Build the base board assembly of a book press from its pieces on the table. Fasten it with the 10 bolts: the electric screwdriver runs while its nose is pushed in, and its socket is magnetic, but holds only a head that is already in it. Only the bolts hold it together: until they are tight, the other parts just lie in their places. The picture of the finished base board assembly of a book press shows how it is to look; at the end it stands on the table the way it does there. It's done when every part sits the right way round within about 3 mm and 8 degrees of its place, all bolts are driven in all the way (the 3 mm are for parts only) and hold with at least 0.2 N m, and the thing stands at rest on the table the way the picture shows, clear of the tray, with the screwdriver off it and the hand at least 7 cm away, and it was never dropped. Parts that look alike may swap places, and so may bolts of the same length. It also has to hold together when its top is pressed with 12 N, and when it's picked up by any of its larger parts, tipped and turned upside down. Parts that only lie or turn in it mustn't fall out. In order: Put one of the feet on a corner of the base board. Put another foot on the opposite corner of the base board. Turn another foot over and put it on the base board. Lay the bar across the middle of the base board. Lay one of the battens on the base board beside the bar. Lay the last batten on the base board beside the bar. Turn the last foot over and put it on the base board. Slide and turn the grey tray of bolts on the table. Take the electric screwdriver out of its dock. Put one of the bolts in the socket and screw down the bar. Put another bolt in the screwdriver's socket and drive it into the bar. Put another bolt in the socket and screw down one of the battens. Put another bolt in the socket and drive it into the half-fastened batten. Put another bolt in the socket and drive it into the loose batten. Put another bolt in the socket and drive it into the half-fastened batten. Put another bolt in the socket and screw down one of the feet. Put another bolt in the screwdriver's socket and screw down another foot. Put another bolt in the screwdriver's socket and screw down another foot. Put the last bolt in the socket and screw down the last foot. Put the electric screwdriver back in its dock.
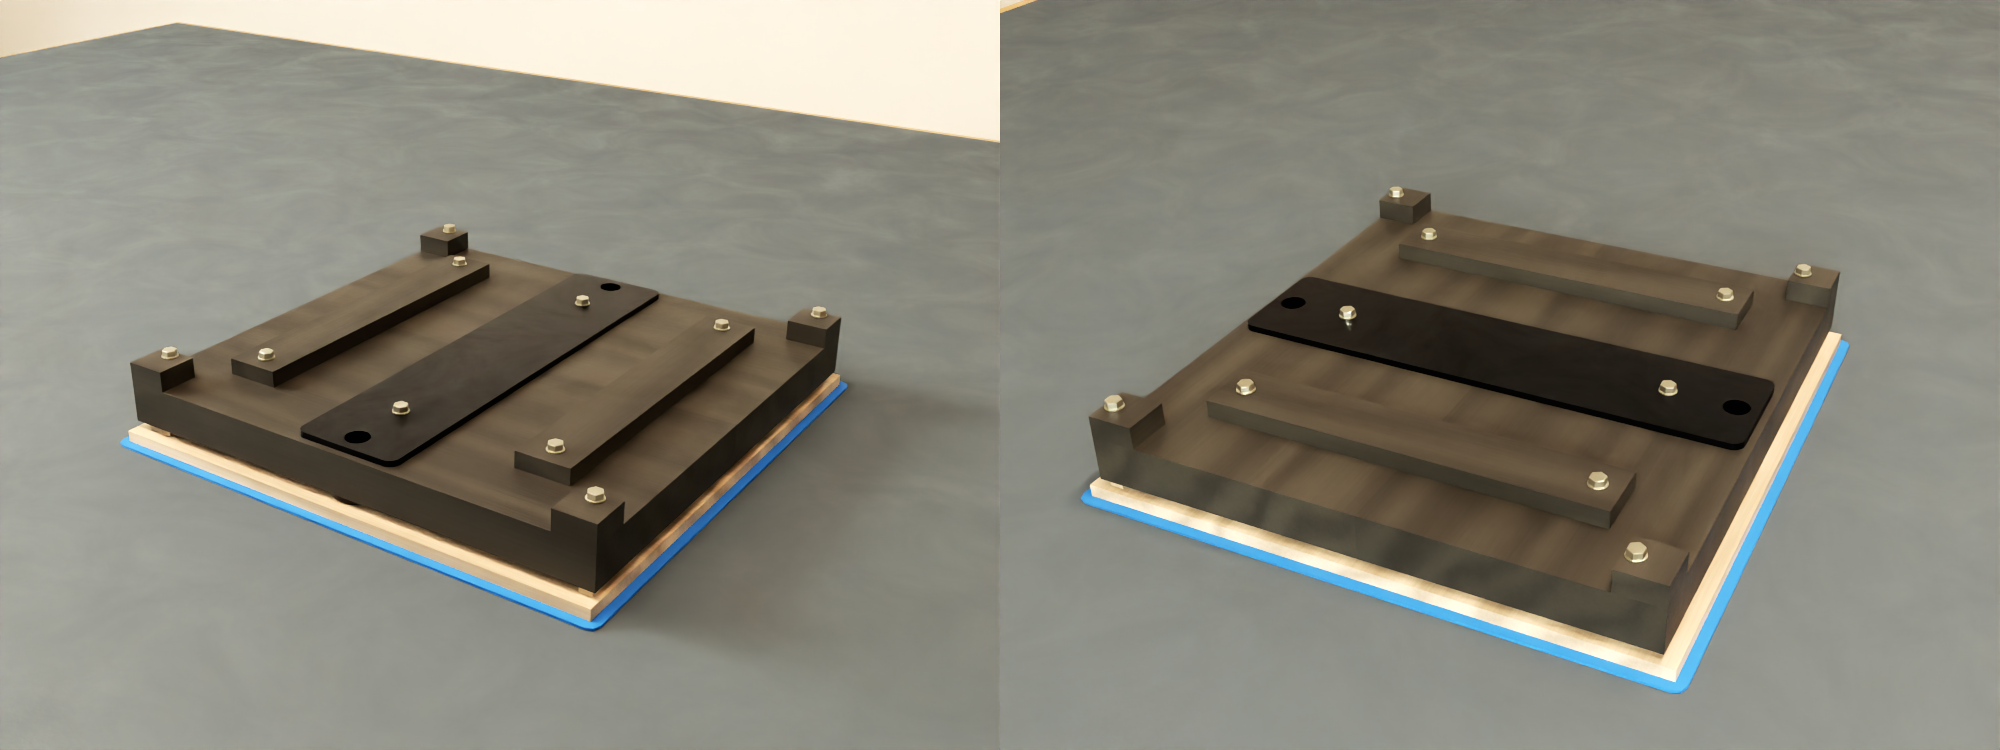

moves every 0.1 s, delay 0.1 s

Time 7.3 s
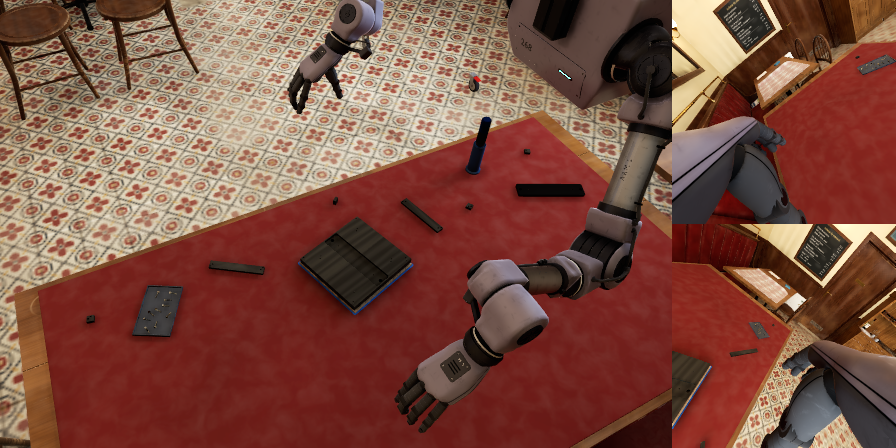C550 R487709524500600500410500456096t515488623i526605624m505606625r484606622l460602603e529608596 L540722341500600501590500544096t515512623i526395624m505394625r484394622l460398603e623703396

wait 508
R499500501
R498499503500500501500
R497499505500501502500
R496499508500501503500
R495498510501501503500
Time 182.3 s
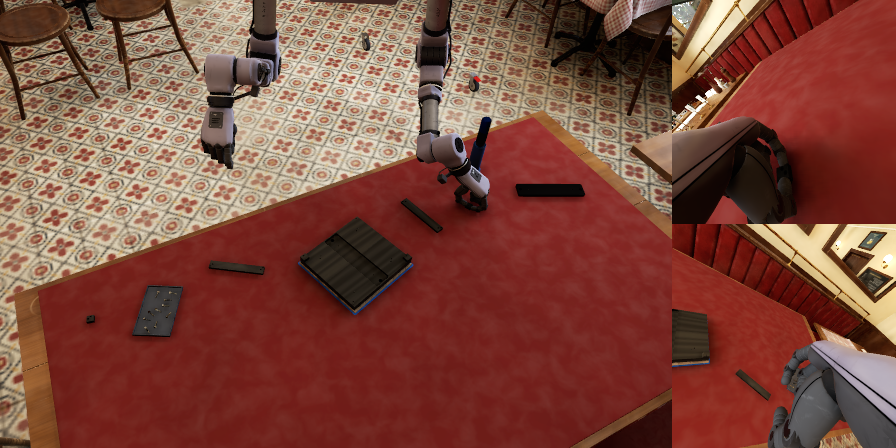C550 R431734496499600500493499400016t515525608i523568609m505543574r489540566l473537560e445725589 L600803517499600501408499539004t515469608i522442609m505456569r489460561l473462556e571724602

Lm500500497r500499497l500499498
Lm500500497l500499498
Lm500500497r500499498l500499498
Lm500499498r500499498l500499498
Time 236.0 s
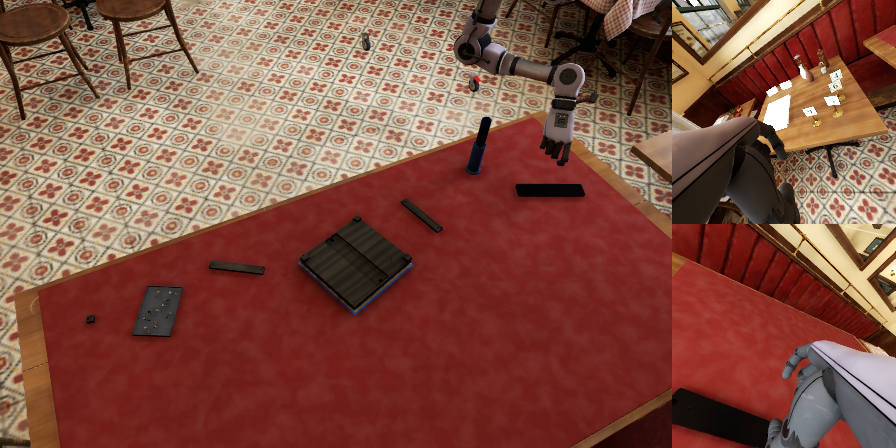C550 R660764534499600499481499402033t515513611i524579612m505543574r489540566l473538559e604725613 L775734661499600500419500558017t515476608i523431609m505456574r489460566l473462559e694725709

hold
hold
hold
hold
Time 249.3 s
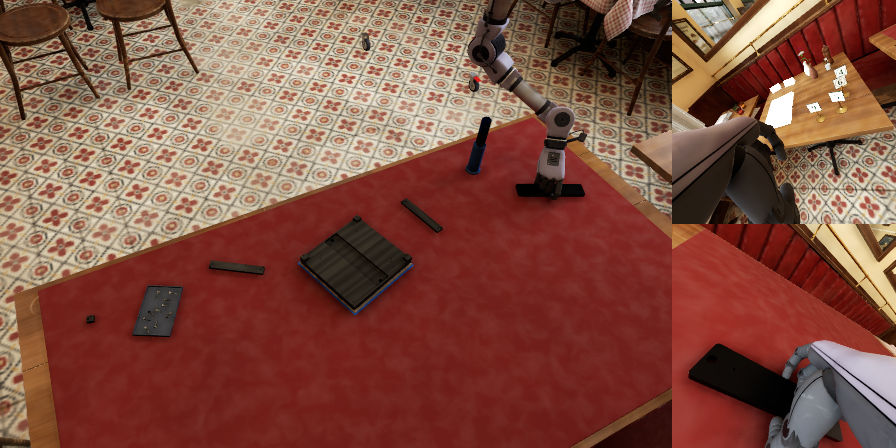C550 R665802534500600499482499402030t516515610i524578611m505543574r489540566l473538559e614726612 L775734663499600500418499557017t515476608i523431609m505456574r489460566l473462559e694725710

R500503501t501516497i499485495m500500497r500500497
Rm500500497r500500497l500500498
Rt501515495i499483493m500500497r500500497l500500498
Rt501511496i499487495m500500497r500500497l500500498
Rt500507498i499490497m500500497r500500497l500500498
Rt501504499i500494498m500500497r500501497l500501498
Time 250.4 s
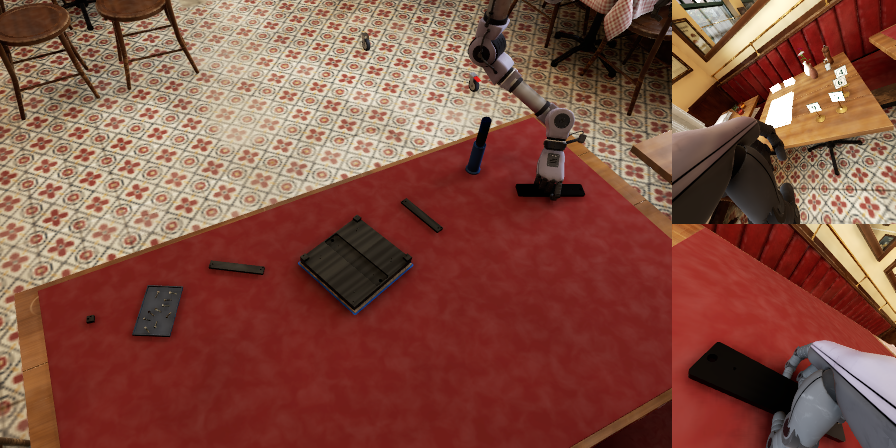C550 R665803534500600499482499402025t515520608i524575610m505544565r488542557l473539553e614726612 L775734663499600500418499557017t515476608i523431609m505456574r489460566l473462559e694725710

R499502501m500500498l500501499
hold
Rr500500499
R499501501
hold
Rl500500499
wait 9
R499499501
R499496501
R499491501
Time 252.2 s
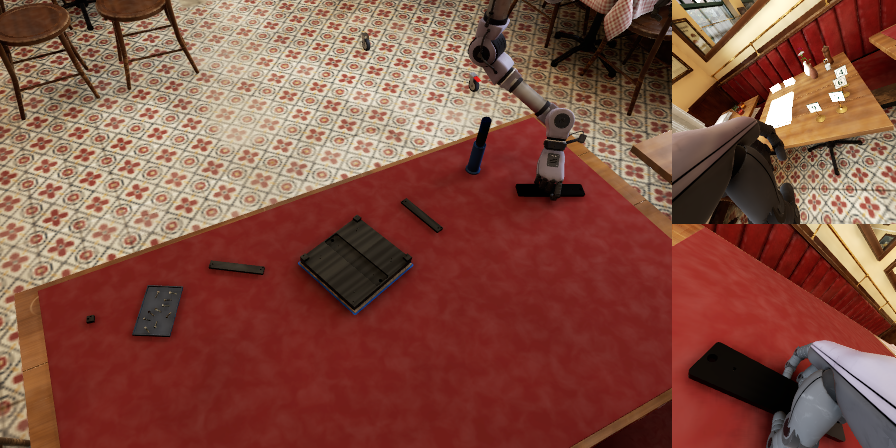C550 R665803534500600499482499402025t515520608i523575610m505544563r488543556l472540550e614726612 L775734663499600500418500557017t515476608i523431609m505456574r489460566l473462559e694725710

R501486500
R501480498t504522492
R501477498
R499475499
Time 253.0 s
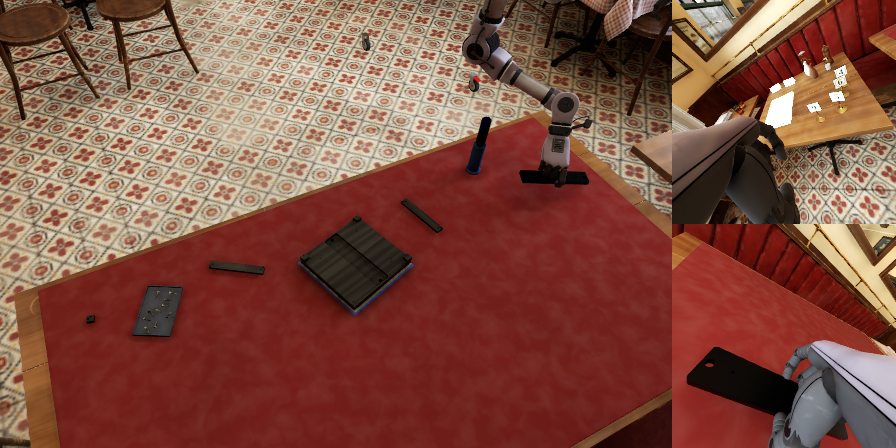C550 R664788534500600499482499402025t514520609i523575610m505544563r488543556l472540550e609725614 L775734663499600500418499557017t515476608i523431609m505456574r489460566l473462559e694725710

R482482485500504500500
R480485484500505500500
R480487484500505500500
R480488484500504500500
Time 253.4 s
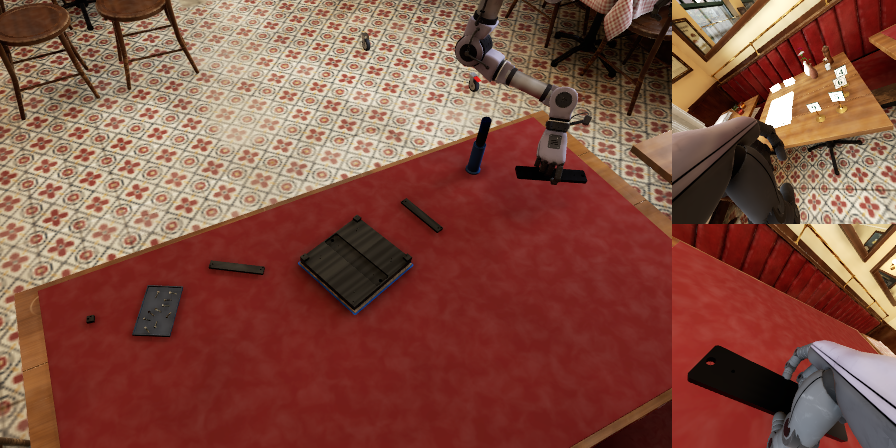C550 R656780529500600499476499403025t515520609i523575610m505544563r488543556l472540550e602724608 L775734663499600500418499557017t515476608i523431609m505456574r489460566l473462559e694725710

R480489483500504500500
R479489483500505500500
R480490483500505500500
R479490483500505500500
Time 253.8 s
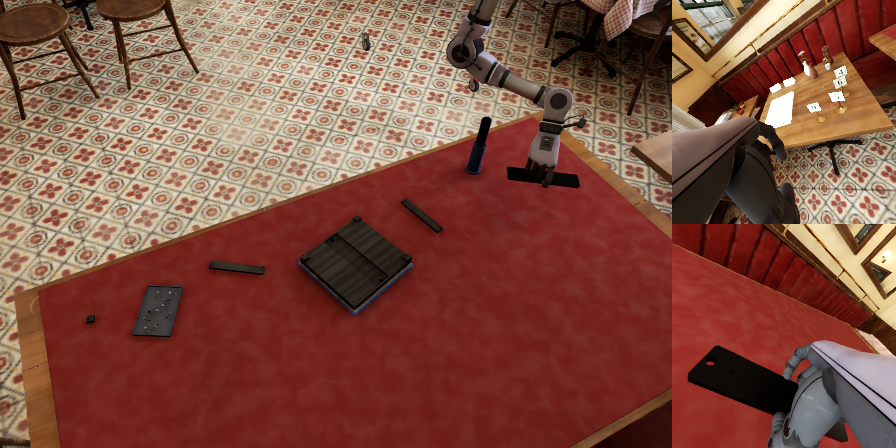C550 R647776522500600499470500405025t515520609i523575610m505544563r488543556l472540550e594721600 L775734663499600500418499557017t515476608i523431609m505456574r489460566l473462559e694725710

R478491483500505500500
R478492484499505500500
R479493484499505501500
R478494483500505501500
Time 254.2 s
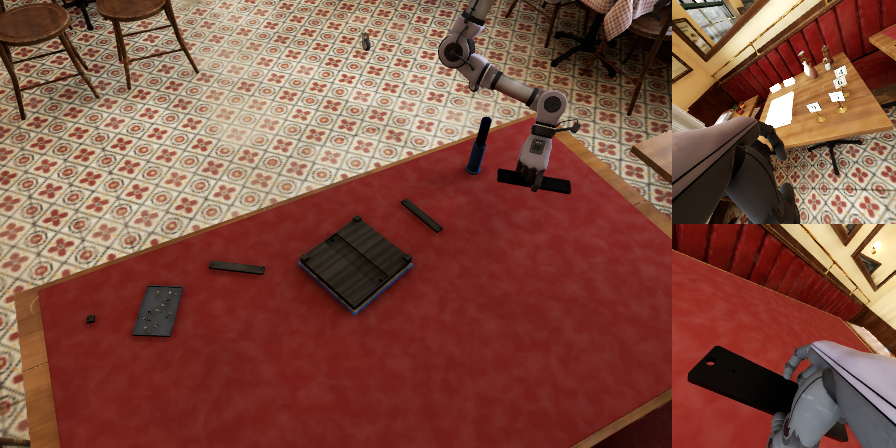C550 R638773515500600499463499407025t515520609i523575610m505544563r488543556l472540550e585715592 L775734663499600500418499557017t515476608i523431609m505456574r489460566l473462559e694725710

R479495482500505500500
R478496482500505500500
R478497483500504500500
R478499483500505500500
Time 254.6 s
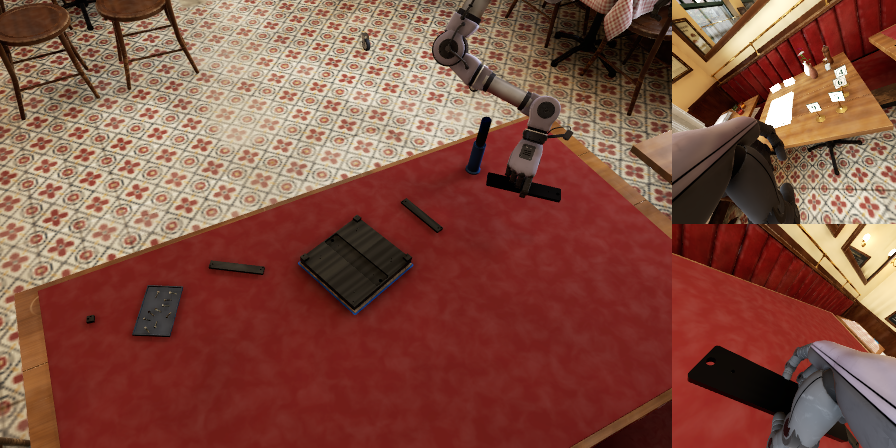C550 R629772507500600500456499410025t515520609i523575610m505544563r488543556l472540550e579709584 L775734663499600500418499557017t515476608i523431609m505456574r489460566l473462559e694725710

R478500483499505500500
R478500483499505500500
R478501483500505500500
R478503482500505500500
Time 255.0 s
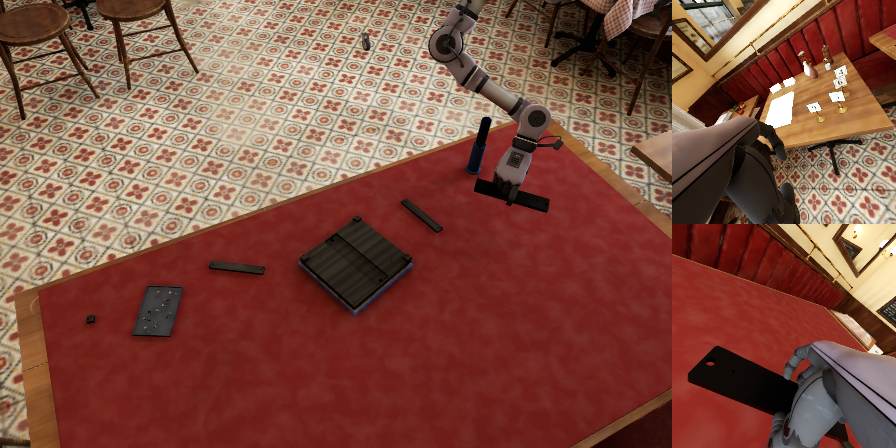C550 R619773500500600499449499414025t515520609i523575610m505544563r488543556l472540550e574703578 L775734663499600500418499557017t515476608i523431609m505456574r489460566l473462559e694725710

R479504482500505500500
R479504483499505500500
R479505483499504500500
R479506483500504500500
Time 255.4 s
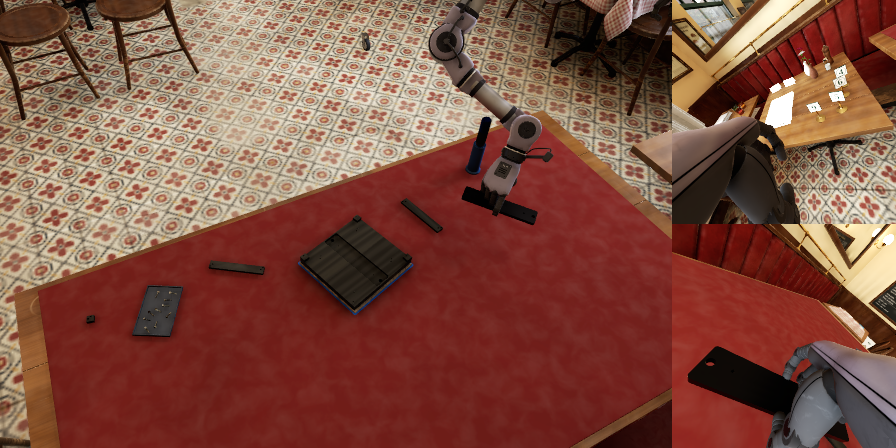C550 R610775493500600500443500418025t515520609i523575610m505544563r488543556l472540550e573700573 L775734663499600500418499557017t515476608i523431609m505456574r489460566l473462559e694725710

R478506483500505500500
R479505484499505500500
R479506484499505500500
R483505486499504501500
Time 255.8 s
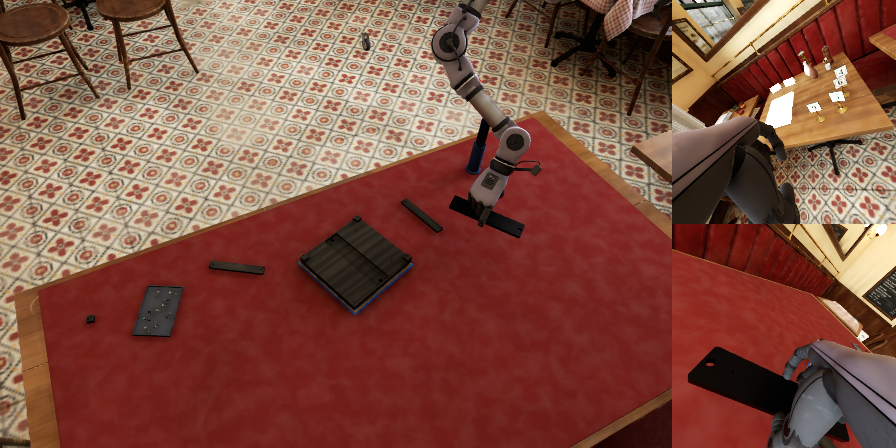C550 R601778487500600500438500422025t515520609i523575610m505544563r488543556l472540550e575699570 L775734663499600500418499557017t515476608i523431609m505456574r489460566l473462559e694725710

R488503489500503501500
R493501494
hold
R499498499499500500500
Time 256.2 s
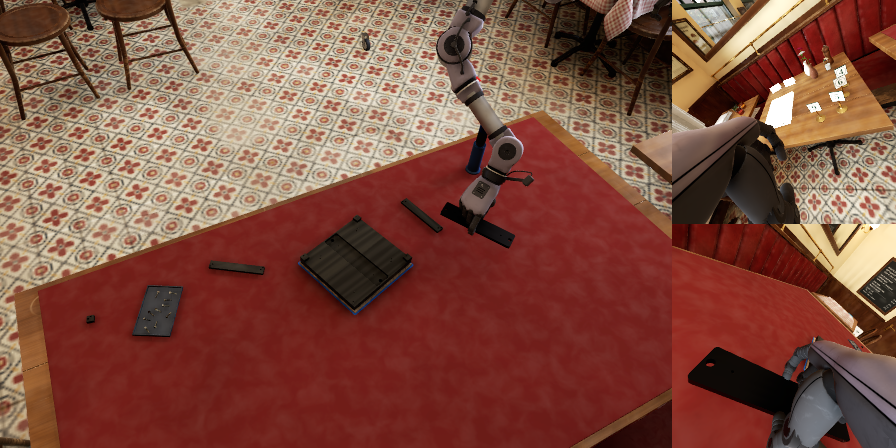C550 R595781481499600500434500425025t515520609i523575610m505544563r488543556l472540550e578700568 L775734663499600500418499557017t515476608i523431609m505456574r489460566l473462559e694725710

hold
hold
hold
B500496497
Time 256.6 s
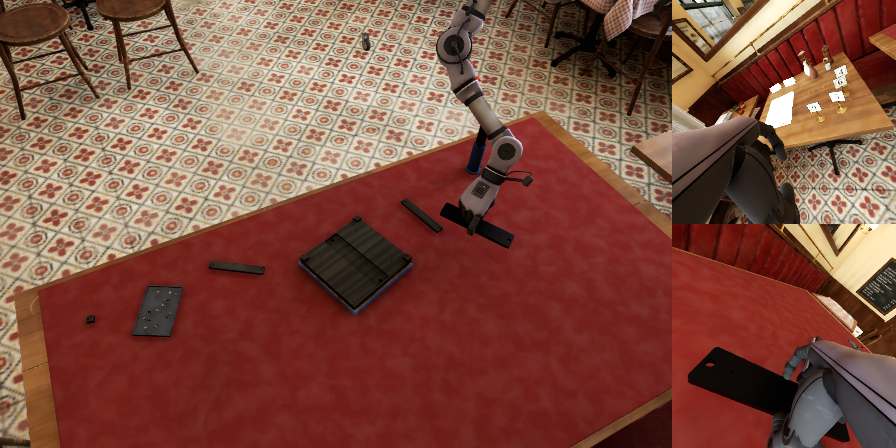C550 R594781481499600499434499425025t515520609i523575610m505544563r488543556l472540550e578700569 L775734663499600500418499557017t515476608i523431609m505456574r489460566l473462559e694725710

B499485490
R499496498 B497471480
B495459471
B494449463
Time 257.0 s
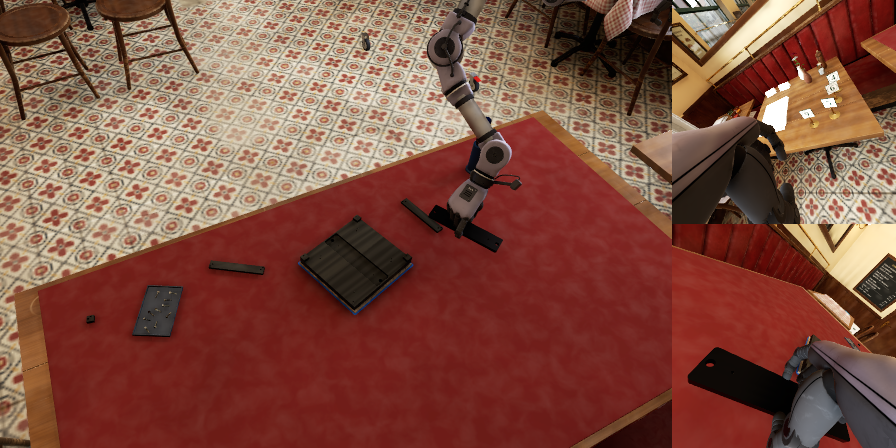C550 R582781478499600499431499428025t515520609i523575610m505544563r488543556l472540550e571700566 L770734652499600500420499560017t515476608i523431609m505456574r489460566l473462559e691725704

B493442459
B493440457
B493442459
B494448462
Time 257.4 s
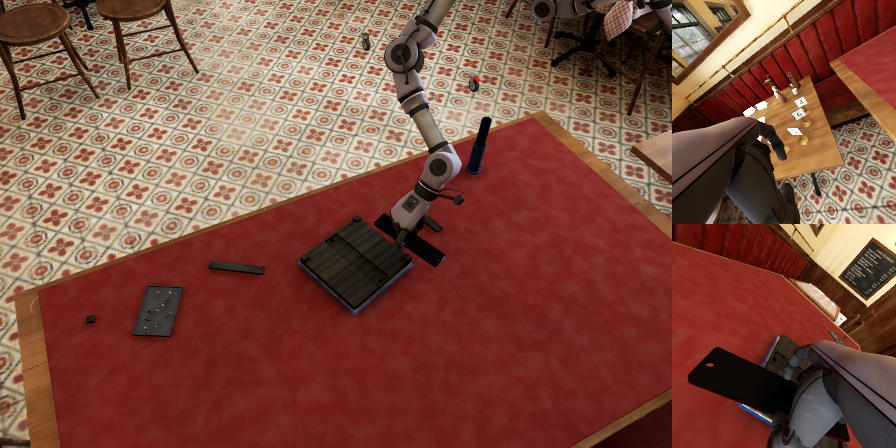C550 R541781468499600499422499437025t515520609i523575610m505544563r488543556l472540550e544700557 L750734617499600500428499570017t515476608i523431609m505456574r489460566l473462559e679725680

B495457469
B497467476
Rt505522491 B498482487
hold
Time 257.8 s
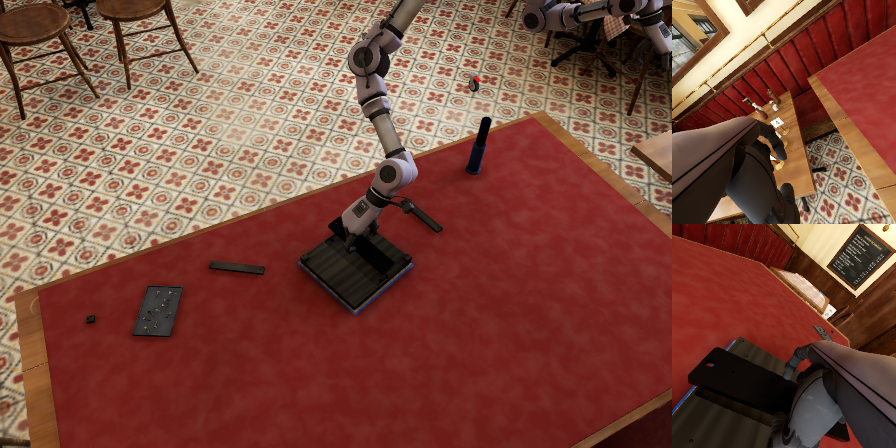C550 R514781464499600499418499443025t515520609i523575610m505544563r488543556l472540550e520700553 L734734596499600500434499575017t515476608i523431609m505456574r489460566l473462559e667725661

hold
Rt504522492
hold
R498497498
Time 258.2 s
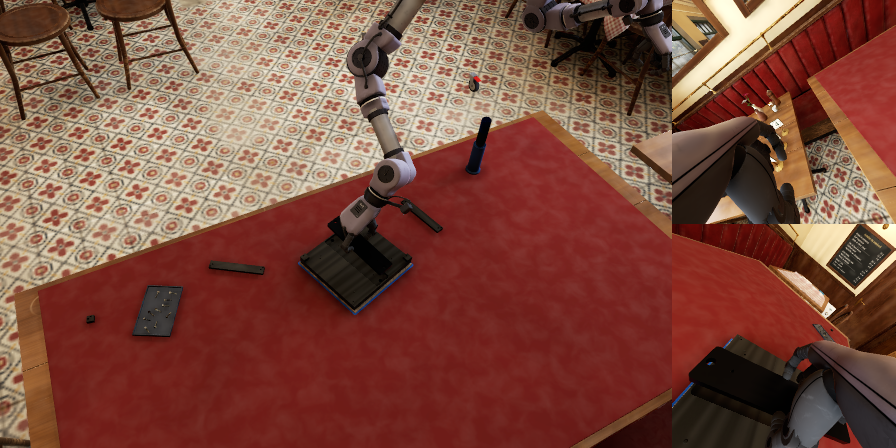C550 R513781465499600500417499444025t516520609i523575610m505544563r488543556l472540550e519700553 L734734595500600500435499576017t515476608i523431609m505456574r489460566l473462559e666725660

hold
hold
hold
hold
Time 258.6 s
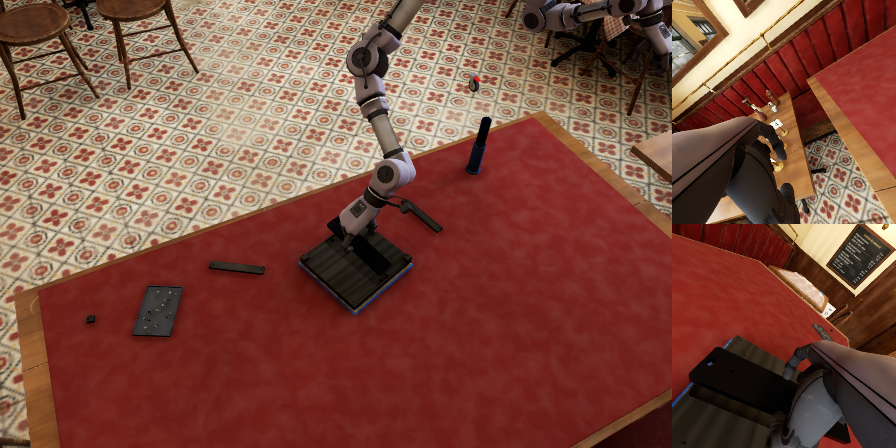C550 R513781464499600500417499444025t516520609i523575610m505544563r488543556l472540550e519700553 L733734595499600500435499576017t515476608i523431609m505456574r489460566l473462559e666725660

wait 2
Rt503522491
hold
R499501499
R498505500
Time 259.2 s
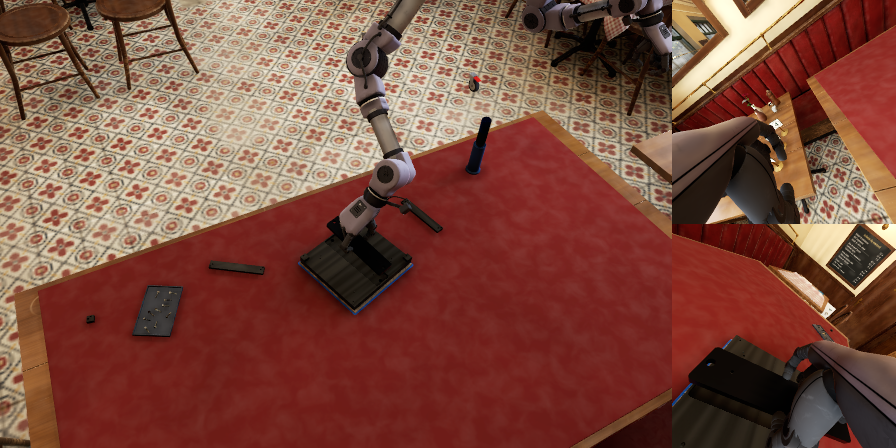C550 R513781464499600500417499444025t515520609i523575610m505544563r488543556l472540550e519700553 L733734595499600500435499576017t515476608i523431609m505456574r489460566l473462559e666725660

R498510500
R499513500
R499512499
R499509499
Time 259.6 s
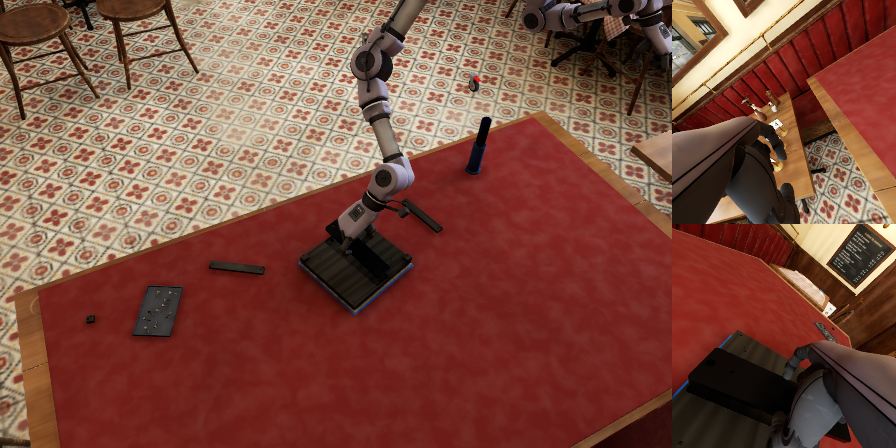C550 R512786465499600500417499444025t515520609i523575610m505544563r488543556l472540550e522703553 L733734595499600500435499576017t515476608i523431609m505456574r489460566l473462559e666725660

R500504499
hold
hold
hold
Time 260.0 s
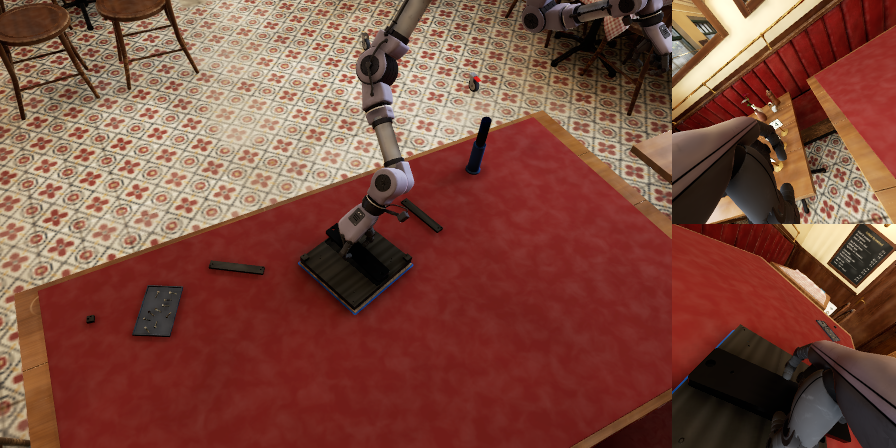C550 R512789465499600500417499444025t515520609i523575610m505544563r488543556l472540550e525705553 L733734595499600500435499576017t515476608i523431609m505456574r489460566l473462559e666725660

hold
R499498499
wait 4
Ri498478491
hold
hold
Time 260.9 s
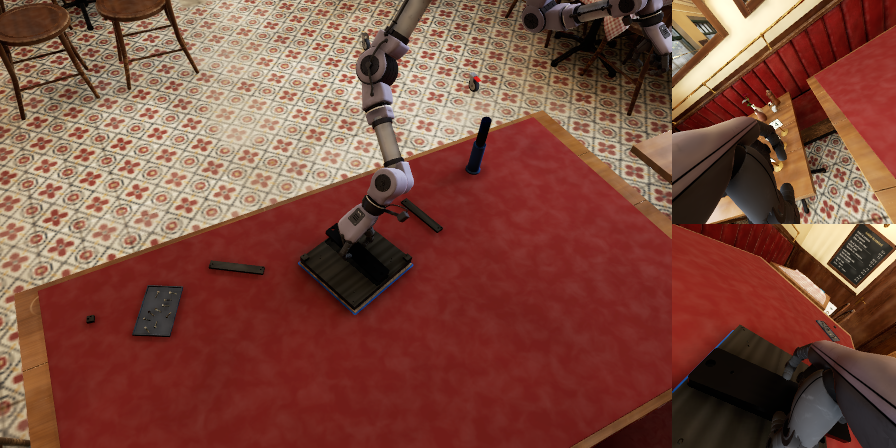C550 R512789465499600500417499444025t515520609i523575610m505544563r488543556l472540550e525705553 L733734595499600500435499576017t515476608i523431609m505456574r489460566l473462559e666725660

Ri498478490
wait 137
Rt503522492
hold
hold
Rt504522492
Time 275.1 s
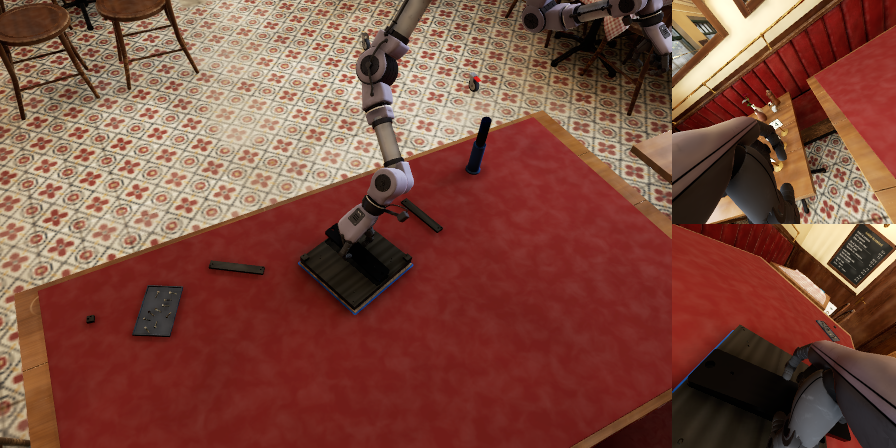C550 R512789465499600500417499444025t515520609i523575610m505544563r488543556l472540550e525705553 L733734595499600500435499576017t515476608i523431609m505456574r489460566l473462559e666725660

hold
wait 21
R499498499499500501500
R498501498496500502500
R498503498494499502500t505522492
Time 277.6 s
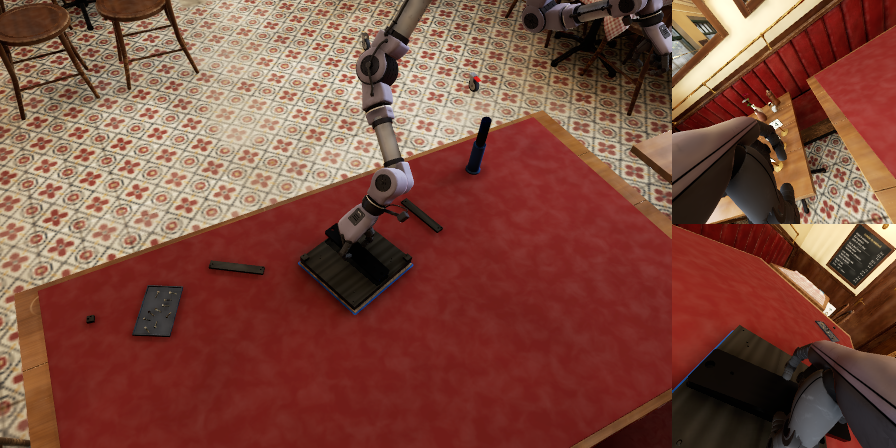C550 R512789465498600499417498444025t515520609i523575610m505544563r488543556l472540550e526705553 L733734595499600500435499576017t515476608i523431609m505456574r489460566l473462559e666725660

R498504499494499503500
R499503500495499503500
hold
Rt503523491
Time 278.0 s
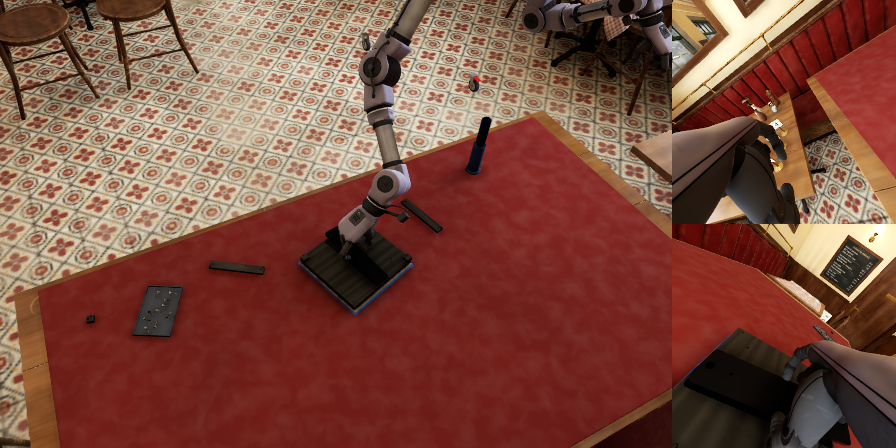C550 R511792464494599491418490443025t516519610i523574610m505544563r488543556l472540550e528707555 L733734595499600500435499576017t515476608i523431609m505456574r489460566l473462559e666725660

hold
R499498499
hold
hold
hold
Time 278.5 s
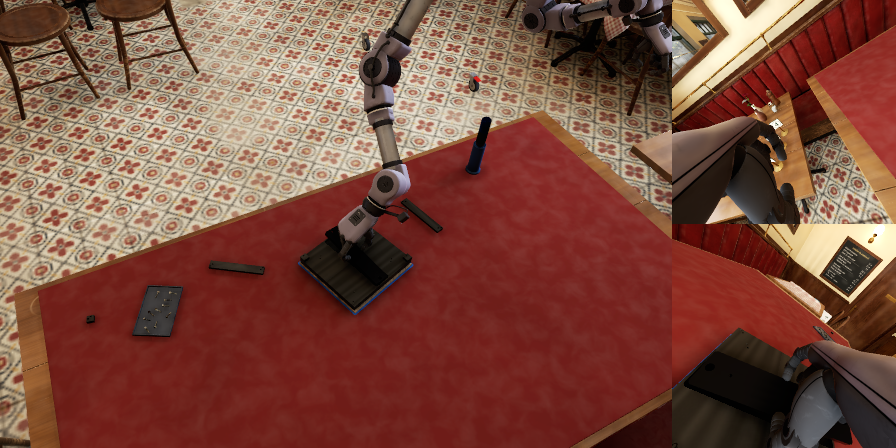C550 R511792464494599491418490443025t515519610i523574610m505544563r488543556l472540550e528708555 L733734595499600500435499576017t515476608i523431609m505456574r489460566l473462559e666725660

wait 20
Rt503523490
hold
hold
hold
hold
hold
hold
hold
hold
hold
hold
hold
hold
hold
hold
hold
hold
